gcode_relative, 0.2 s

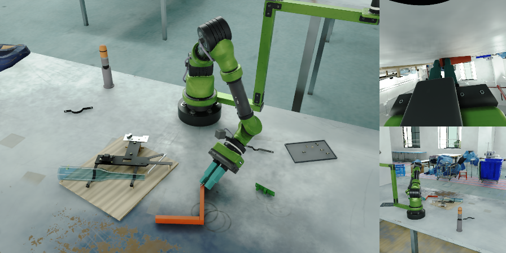R 353 171 20, 77 -34 -54, 40 92 -1, 12. Camera 1054 430 787, -73 -33 -60, -41 91 0

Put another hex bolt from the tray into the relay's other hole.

G91 G1 X0.1 Y-0.1 Z0.6
